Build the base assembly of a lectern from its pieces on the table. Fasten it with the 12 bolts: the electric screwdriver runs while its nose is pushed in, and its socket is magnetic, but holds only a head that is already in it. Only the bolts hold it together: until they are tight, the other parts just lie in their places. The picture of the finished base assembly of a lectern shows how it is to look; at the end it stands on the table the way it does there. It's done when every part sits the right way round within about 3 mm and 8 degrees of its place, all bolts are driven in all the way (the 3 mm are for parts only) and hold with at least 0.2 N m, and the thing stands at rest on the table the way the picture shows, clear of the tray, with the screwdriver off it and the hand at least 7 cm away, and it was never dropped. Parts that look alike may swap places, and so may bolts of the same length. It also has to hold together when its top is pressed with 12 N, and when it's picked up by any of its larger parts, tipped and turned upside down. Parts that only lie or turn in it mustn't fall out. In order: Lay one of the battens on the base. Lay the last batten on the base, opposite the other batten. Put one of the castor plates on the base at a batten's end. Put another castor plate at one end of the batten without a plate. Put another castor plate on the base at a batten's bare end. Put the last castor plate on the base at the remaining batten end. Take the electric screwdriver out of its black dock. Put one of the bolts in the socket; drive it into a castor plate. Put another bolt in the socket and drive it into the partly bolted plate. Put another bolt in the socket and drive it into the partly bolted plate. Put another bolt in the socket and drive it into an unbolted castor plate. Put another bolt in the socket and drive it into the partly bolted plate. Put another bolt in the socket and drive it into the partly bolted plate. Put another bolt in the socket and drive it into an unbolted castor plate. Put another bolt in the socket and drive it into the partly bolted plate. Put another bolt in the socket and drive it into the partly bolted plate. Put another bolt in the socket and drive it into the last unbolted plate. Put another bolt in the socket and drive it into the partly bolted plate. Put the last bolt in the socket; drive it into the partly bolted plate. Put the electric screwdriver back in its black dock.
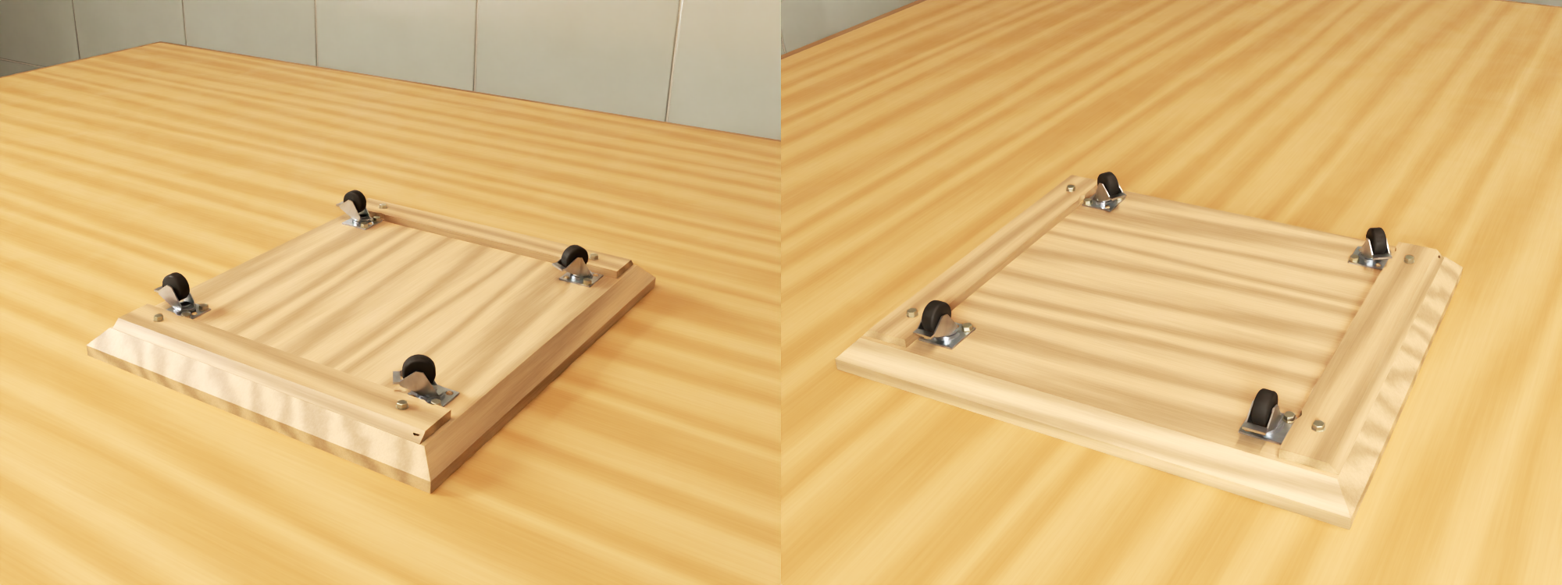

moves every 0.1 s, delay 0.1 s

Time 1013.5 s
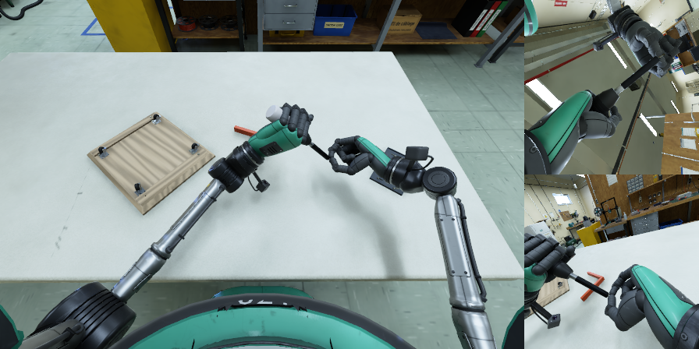C557 R538610331417555509505492600000t518540606i519553608m507545563r490543556l478542551e573600219 L520579344546469583432547556000t535436602i520462567m506464567r491467563l478469560e433600251 E500552

Rt501507496 L505494496513513500500
L504494495512513500500
L505495495512513500500
L505495494513514500500l500492489
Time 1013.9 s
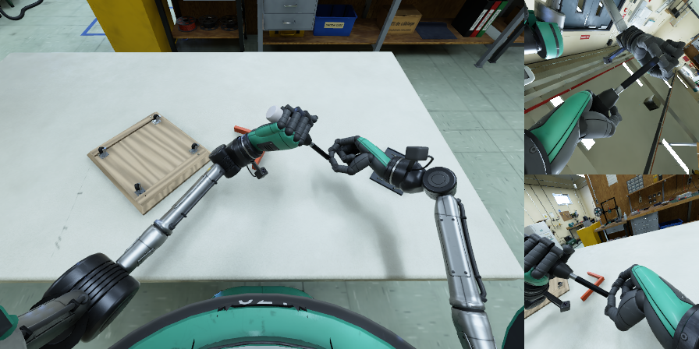C557 R538610331417555509505492600000t518540606i519553608m507545563r490543556l478542551e573600219 L522577341560454565445534576000t535436602i520462567m506464567r490467563l478469560e434596261 E500552

L504495494512514500500
L504495494512513500500r499491493
L504495493512513500500
L503496492512513500500
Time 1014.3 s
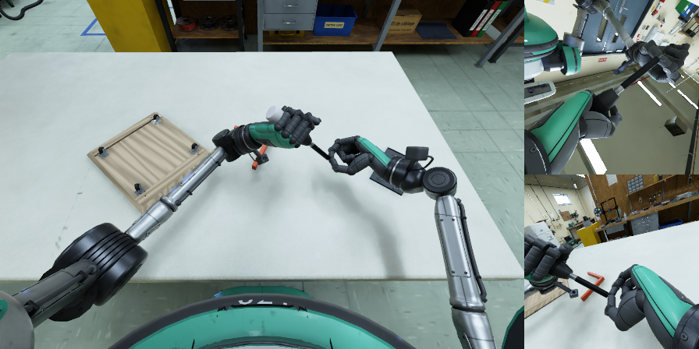C557 R538610331417555509505492600000t518540606i519553608m507545563r490543556l478542551e573600219 L524575338571443541461518590000t535436602i520462567m506464567r490467563l478469560e437590272 E500552

L503497492512513500500
L503497493512514500500
R500499500 L502497494509512500500
L501498499500502500500m499491494
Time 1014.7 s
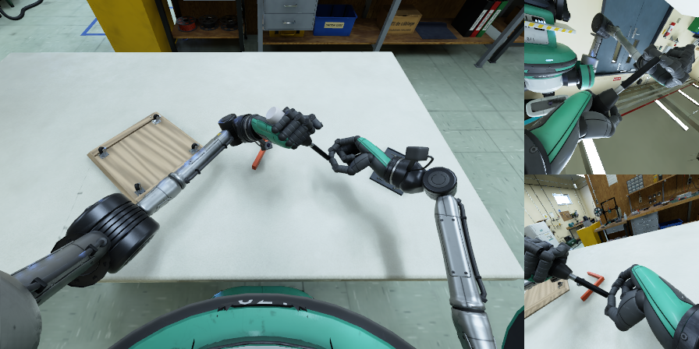C557 R538610331417555509505492600000t518540606i519553608m507545563r490543556l478542551e573600219 L525574334576437515480499598000t535436602i520462567m506464567r490467563l478469560e443583281 E500552

L500499504491492500500l501492489
L498500506486487500500
L497501506485486500500r500491494
L497502507485487500500
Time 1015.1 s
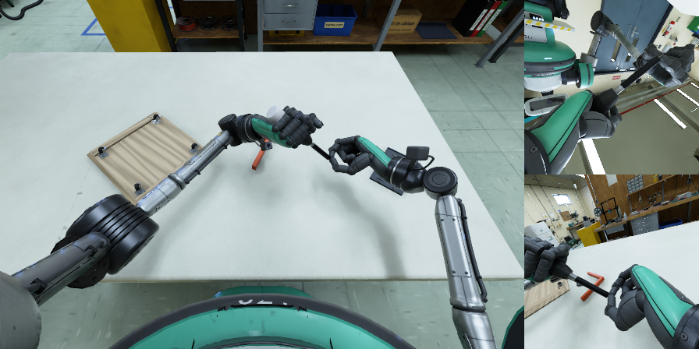C557 R538610331417555509505492600000t518540606i519553608m507545563r490543556l478542551e573600219 L525574336574440530469510595000t535436602i520462567m505464567r490467563l478469560e438589274 E500552

L497503507485487499500
L497503507485486499500
L497503506485486500500r499491493
L496503505485486500500
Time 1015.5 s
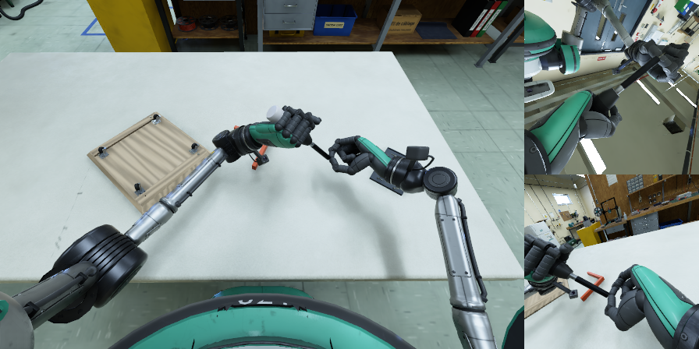C557 R538610331417555509505492600000t518541606i519553608m507545563r490543556l478542551e573600219 L524576340566449555452527583000t535436602i520462567m505464567r491467563l478469560e434595263 E500552

L495504505485486499500
L495504505485486499500m500491494
L495504505485486500500
L494504504486486500500i501492490l500492489
